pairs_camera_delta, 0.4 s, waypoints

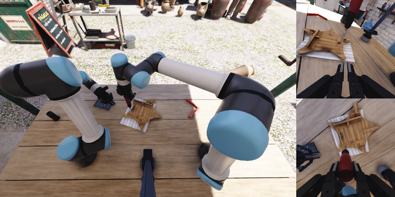R -131 -7 739, -1 59 81, 82 46 -33, 34. L -281 34 898, 75 66 4, -39 49 -78, 8. Camera 855, 0 -59 -81

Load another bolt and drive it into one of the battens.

R: position x=+5 y=+7 z=+9 rotation rx=+0.1 ry=+0.1 rz=+0.0 grip=-34 | L: position x=-28 y=-3 z=+9 rotation rx=-3.3 ry=-17.3 rz=+3.7 grip=+1
